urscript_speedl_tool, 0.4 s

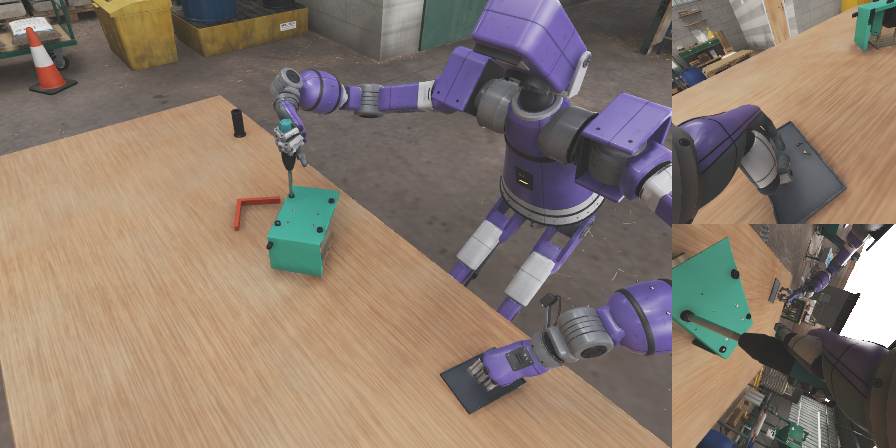R -150 566 921, -54 35 -76, 83 7 -56, 0, tips 65 96 79, 21 32 79, 5 30 72, -11 24 54. L 306 818 490, -7 96 27, 96 -1 28, 2, tips 18 -35 106, 18 -59 108, 6 -44 74, -10 -40 66. Base. Camera 845, 0 65 76, 100 0 0

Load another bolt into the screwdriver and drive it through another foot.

speedl(in_tool([0.004, -0.003, -0.003, 0.00, 0.00, 0.00]), a=5) # right
rq_move(255) # right
set_thumb([0.000, 0.000, 0.000]) # right
set_index([0.000, 0.000, -0.005]) # right
set_middle([0.000, 0.000, 0.000]) # right
set_ring([0.000, 0.000, 0.000]) # right
speedl(in_tool([0.000, 0.000, 0.000, 0.00, 0.00, 0.00]), a=5) # left
rq_move(252) # left
set_thumb([0.000, 0.000, 0.000]) # left
set_index([0.000, 0.000, 0.000]) # left
set_middle([0.000, 0.000, 0.000]) # left
set_ring([0.000, 0.000, 0.000]) # left
set_base([0.000, 0.000, 0.000])
